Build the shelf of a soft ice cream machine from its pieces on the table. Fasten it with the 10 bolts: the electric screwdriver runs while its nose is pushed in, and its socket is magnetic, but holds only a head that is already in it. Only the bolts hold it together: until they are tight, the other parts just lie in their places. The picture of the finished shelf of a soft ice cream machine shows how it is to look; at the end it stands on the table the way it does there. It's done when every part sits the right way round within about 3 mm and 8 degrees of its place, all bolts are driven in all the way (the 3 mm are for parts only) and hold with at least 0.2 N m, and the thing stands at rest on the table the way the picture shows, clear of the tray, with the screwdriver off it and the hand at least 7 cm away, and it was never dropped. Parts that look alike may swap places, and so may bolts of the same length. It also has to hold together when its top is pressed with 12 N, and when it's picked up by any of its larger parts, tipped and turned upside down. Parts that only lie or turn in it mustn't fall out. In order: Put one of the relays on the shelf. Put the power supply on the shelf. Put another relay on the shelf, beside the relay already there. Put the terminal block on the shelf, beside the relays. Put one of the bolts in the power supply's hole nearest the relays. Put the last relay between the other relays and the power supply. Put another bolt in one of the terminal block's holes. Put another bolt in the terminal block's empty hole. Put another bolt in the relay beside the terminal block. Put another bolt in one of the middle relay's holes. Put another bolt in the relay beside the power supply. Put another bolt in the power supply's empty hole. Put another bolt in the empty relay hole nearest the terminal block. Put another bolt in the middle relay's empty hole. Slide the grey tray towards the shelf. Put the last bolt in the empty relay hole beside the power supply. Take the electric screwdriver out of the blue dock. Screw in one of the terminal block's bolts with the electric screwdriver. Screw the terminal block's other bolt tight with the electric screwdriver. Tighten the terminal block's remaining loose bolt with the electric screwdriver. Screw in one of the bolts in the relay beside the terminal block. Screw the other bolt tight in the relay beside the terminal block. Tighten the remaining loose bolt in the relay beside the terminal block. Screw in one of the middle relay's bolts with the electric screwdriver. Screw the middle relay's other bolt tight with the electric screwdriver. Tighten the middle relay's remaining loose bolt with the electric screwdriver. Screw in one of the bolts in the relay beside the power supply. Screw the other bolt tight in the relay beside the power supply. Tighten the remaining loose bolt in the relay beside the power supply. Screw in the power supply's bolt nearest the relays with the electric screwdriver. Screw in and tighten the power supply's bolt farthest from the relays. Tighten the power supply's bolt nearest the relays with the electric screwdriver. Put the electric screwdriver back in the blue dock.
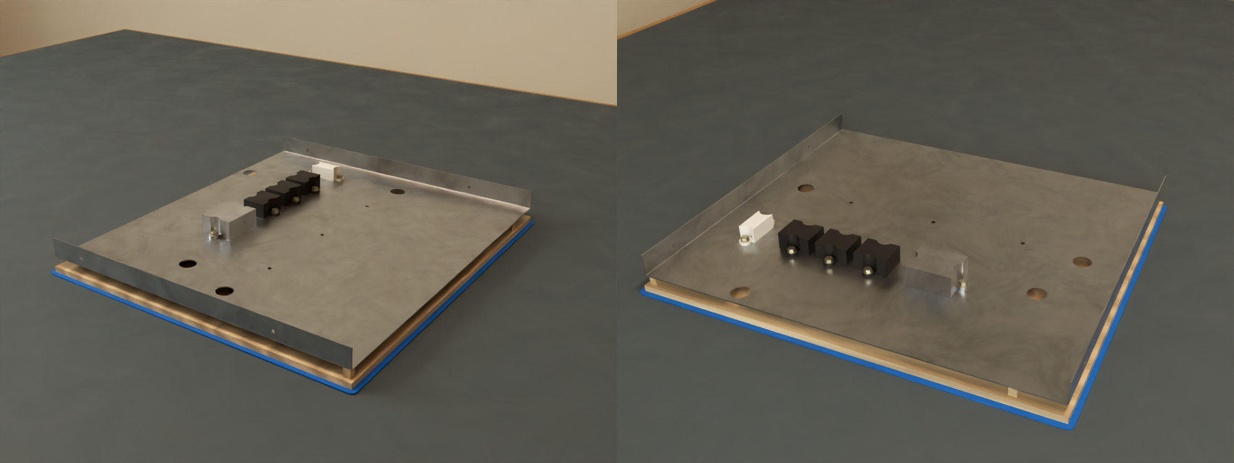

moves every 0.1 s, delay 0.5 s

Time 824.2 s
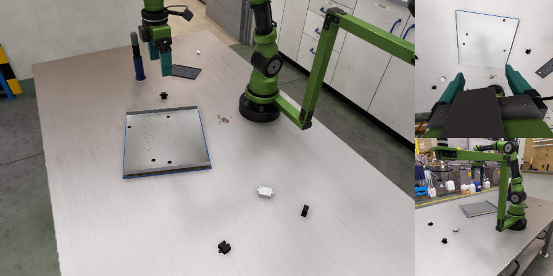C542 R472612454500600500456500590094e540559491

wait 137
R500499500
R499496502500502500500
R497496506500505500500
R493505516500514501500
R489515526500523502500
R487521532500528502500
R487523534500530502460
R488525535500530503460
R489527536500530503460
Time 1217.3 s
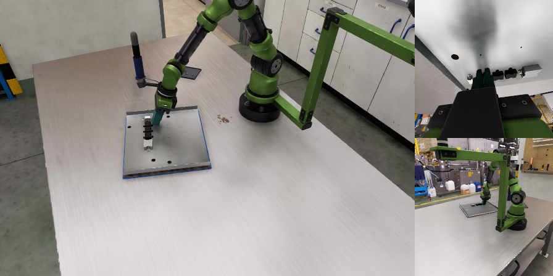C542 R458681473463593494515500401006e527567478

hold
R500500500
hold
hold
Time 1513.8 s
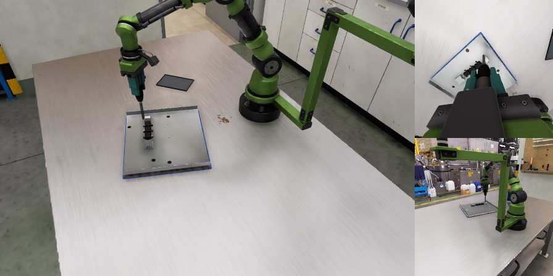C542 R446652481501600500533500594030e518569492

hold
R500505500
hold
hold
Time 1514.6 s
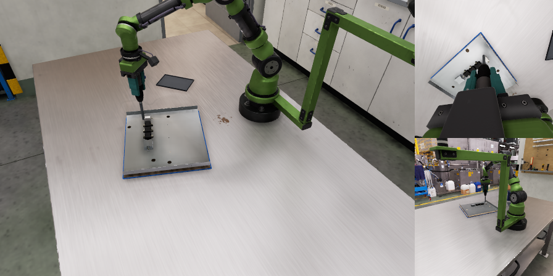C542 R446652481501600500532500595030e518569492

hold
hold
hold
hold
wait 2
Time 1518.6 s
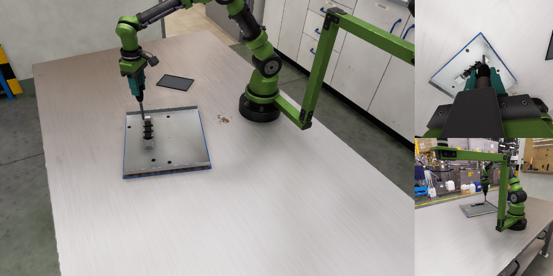C542 R446652481501600500533500594030e518569492

R503486483
R505495474
R504502478
R502506488
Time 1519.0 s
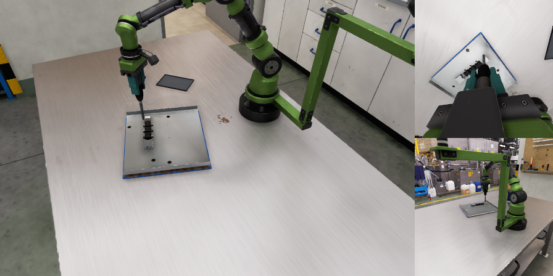C542 R446651481500600500533499594030e518569492

R501505496
R500502499
hold
hold
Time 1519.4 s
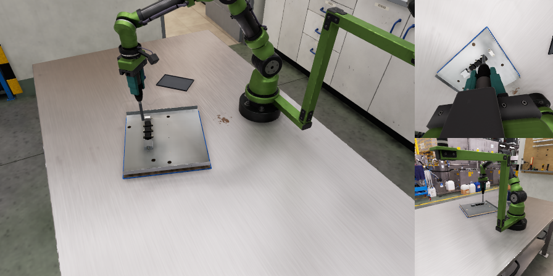C542 R447647472500600500533500594030e520568490

R500499500
hold
hold
hold
hold
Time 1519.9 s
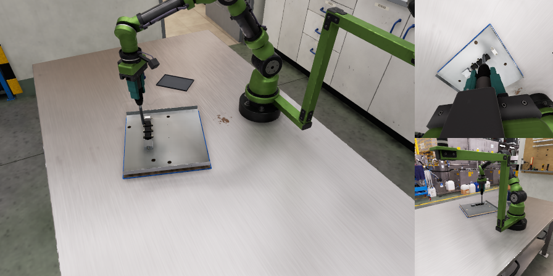C542 R447649471500600500533500594030e519569488

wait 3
R500501500
R500504501
R500504500
R501502499
hold
R503501499
R503501500
R502501502
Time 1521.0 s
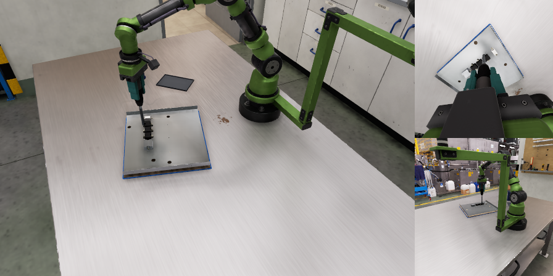C542 R447650471500600500533500594030e519569488

hold
R500501503
R499501502
R498501501
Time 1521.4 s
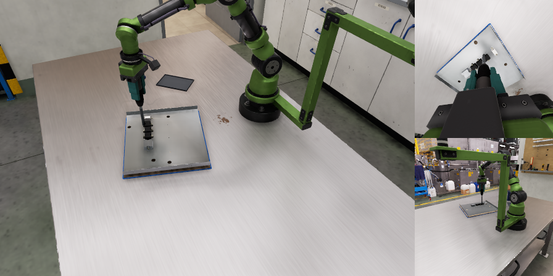C542 R448650471500600500533500594030e520568488

hold
R500501499
R500502499
R500503499
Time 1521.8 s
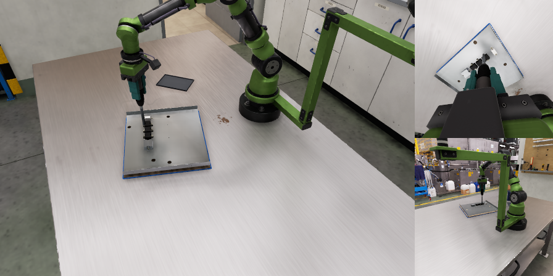C542 R448650471500600499533501594030e520568489

R500506500
R500509500
R500508500
hold
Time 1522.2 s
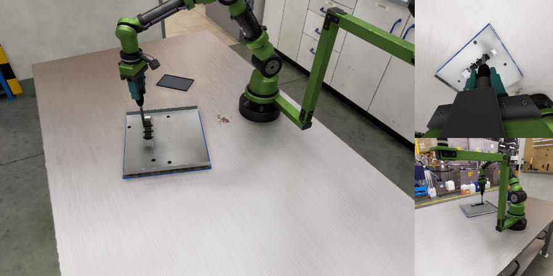C542 R448650471500600499533500594030e519568489

hold
R500506500
hold
hold
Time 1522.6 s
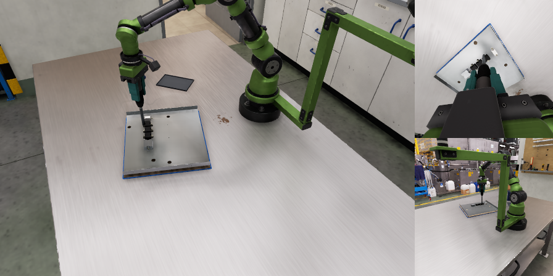C542 R448651471500600500533500594030e519569488

hold
hold
hold
hold
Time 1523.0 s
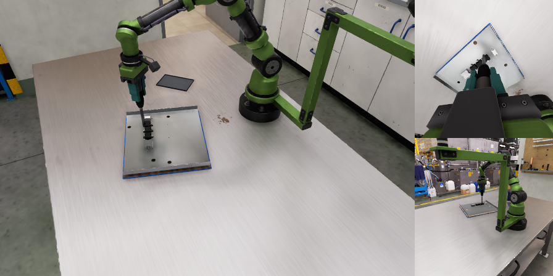C542 R448651471500600500533500594030e519569488

hold
hold
hold
hold
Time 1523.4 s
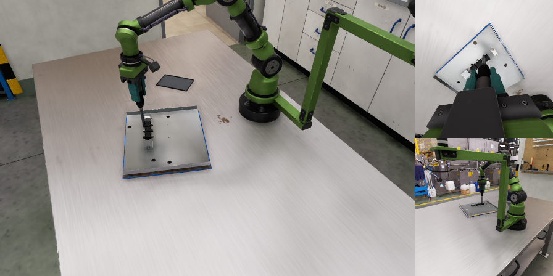C542 R448652471500600500533500594030e519569488

hold
R500503500
R500498500
R501493500
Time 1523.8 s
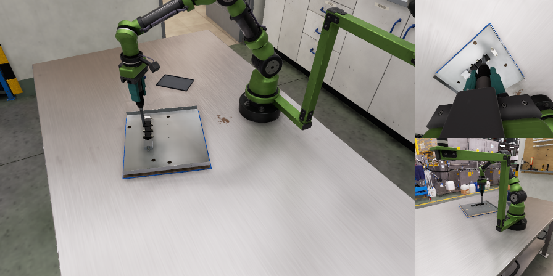C542 R448652471500600500533500594030e519569488

R502488500
R506483501
R515489503
R520498504
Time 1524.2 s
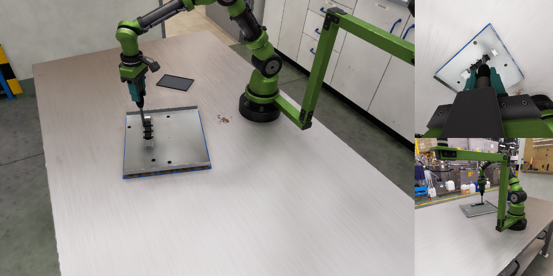C542 R448651471500600500533500594030e519569488

R514504502
R506506501
hold
hold
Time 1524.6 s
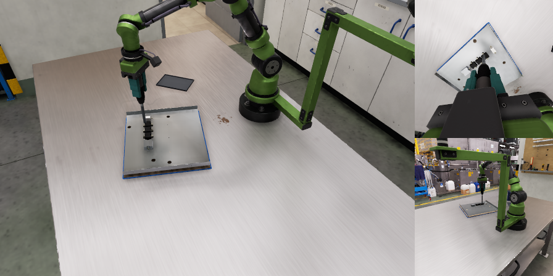C542 R450647471500600500533500594030e521567489

hold
hold
hold
hold
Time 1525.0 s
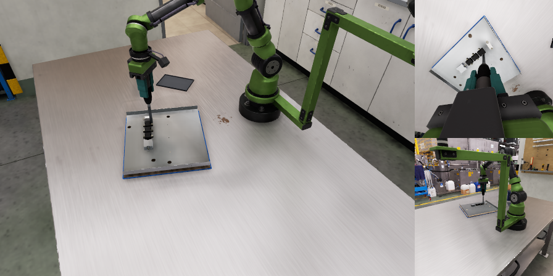C542 R455648472500600500533500594030e526565490

hold
hold
hold
R500501500
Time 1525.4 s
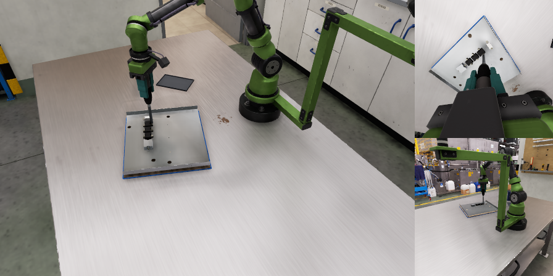C542 R455649472500600500533500594030e526565490

R501504499
R501504500
R499501501
hold
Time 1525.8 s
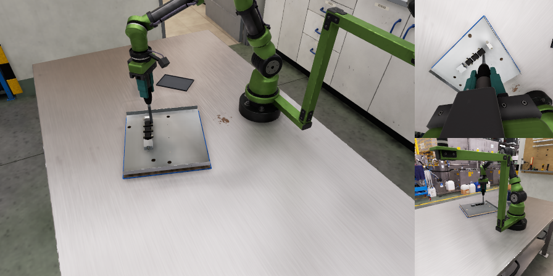C542 R455649472500600500533500594030e526565490

R498501501
R498501500
R498500499
R499500498
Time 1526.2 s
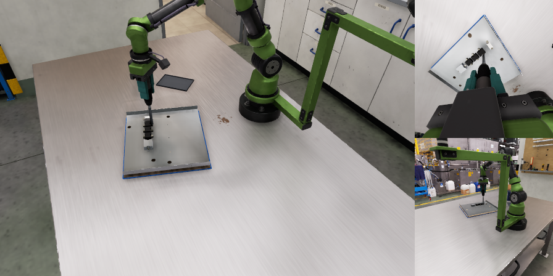C542 R455650472500600500533500594030e526565490

R501500498
R502500498
R502499499
hold
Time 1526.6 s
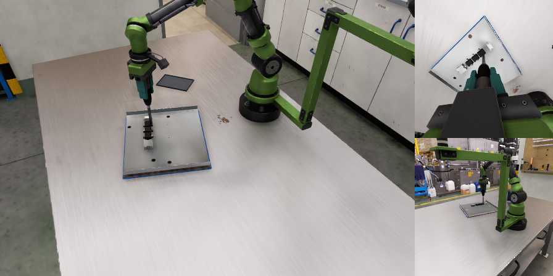C542 R454650472501600500533500594030e525565490

R500499501
R500501501
R500502501
R500504500
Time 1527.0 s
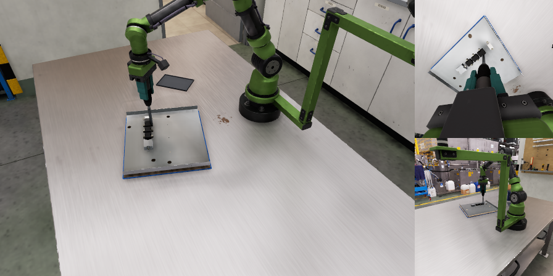C542 R454650472500600500533500594030e525565490

R500507500
R500508500
hold
hold
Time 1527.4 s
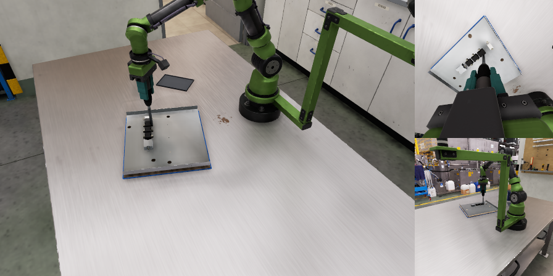C542 R455650472500600500533500594030e525565490

hold
hold
hold
hold
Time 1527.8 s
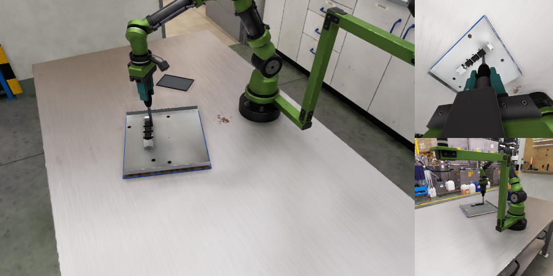C542 R454651472500600500533500594030e525565490

hold
hold
hold
hold
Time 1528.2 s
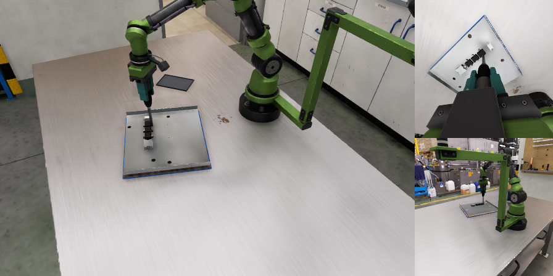C542 R454651472500600500533500594030e524565490

hold
hold
hold
hold
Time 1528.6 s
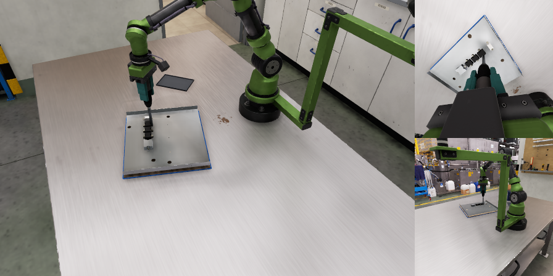C542 R454651472500600500533500594030e524565490

hold
hold
R500505500
hold
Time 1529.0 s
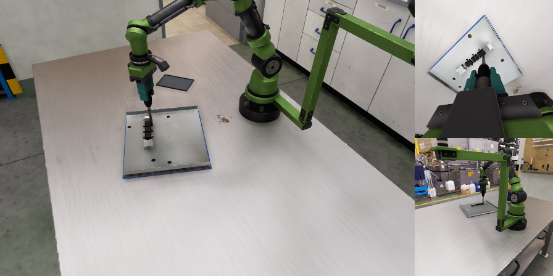C542 R454652472500600500533500594030e524565490

hold
hold
hold
R501505500
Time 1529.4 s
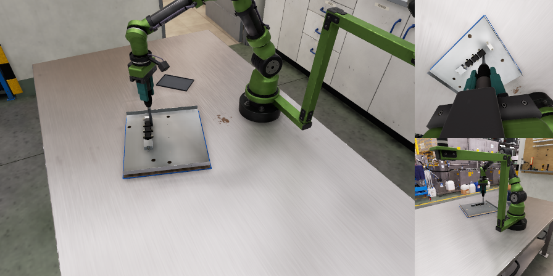C542 R454652472500600500533500594030e524565490

hold
hold
hold
hold
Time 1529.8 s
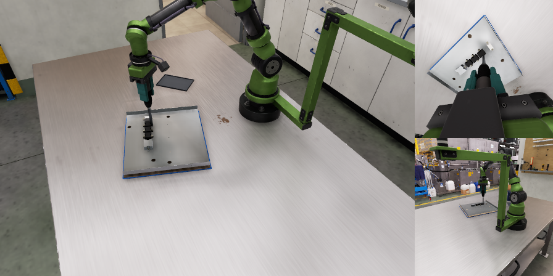C542 R454652472500600500533500594030e524566490

hold
hold
hold
hold
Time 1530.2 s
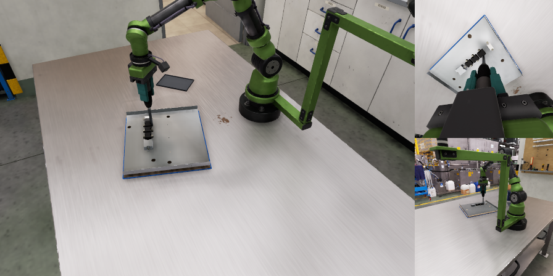C542 R455652472500600500533500594030e524565490

R500505500
hold
hold
hold
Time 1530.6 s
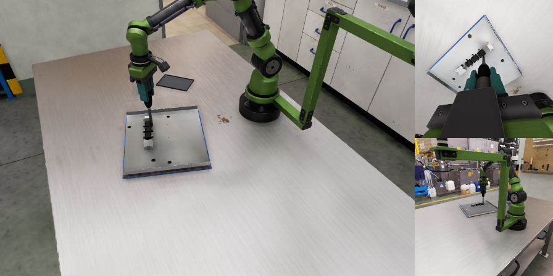C542 R455652472500600500532500595030e524565490

hold
hold
hold
hold
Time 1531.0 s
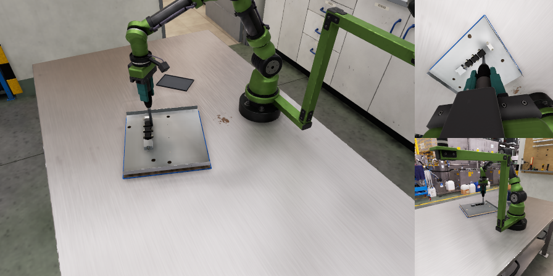C542 R454652472500600500533500594030e524566490

hold
hold
hold
R500502500
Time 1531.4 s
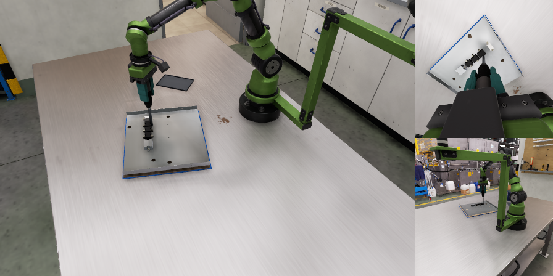C542 R454652472500600500533500594030e524566490

R500497500
R500491500
R499485499
R492483498
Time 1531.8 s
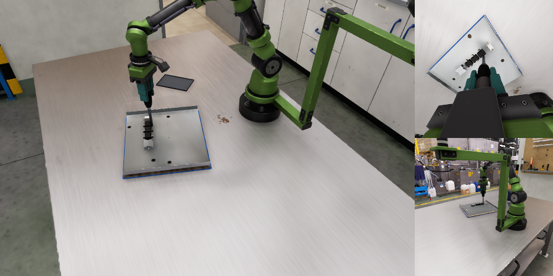C542 R454652472500600500533500594030e524566490

R481492497
R480501497
R488506498
R495505500
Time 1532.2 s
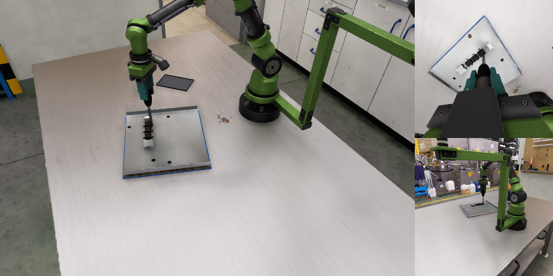C542 R455650472500600500533500594030e525565490

R498502500
hold
hold
hold
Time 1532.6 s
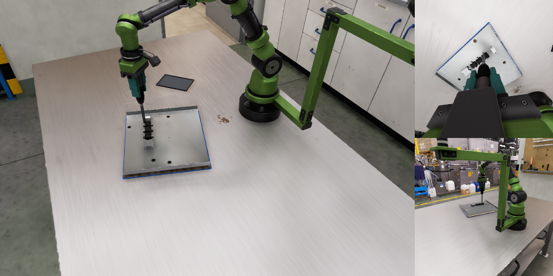C542 R448647471501600500533500594030e521568489

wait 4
R500500500
R501502501
R501504501
R501504501
R501505500
R501507500
